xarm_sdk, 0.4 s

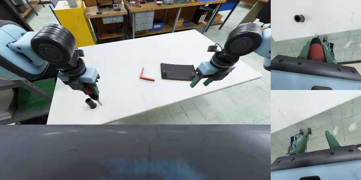R 416 -310 1022, 0 0 -100, 14 -99 0, 60. L 360 188 1039, -1 0 -100, -8 -100 0, 36. Base. Head 0 56. Camera 149 0 1367, 56 0 -83, 0 -100 0
right.set_servo_cartesian([416.3, -310.4, 1022.1, -179.8, -0.1, 8.3])
right.set_gripper_position(464)
left.set_servo_cartesian([360.2, 188.4, 1039.4, 179.8, 0.6, -4.8])
left.set_gripper_position(279)
base.move(0.0, 0.0, 0.0)
head.move(-0.1, 56.0)

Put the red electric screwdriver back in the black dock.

right.set_servo_cartesian([416.1, -310.2, 1022.2, -179.8, -0.1, 8.3])
left.set_servo_cartesian([389.8, 241.2, 1028.9, 179.7, 0.1, 10.3])
left.set_gripper_position(1)
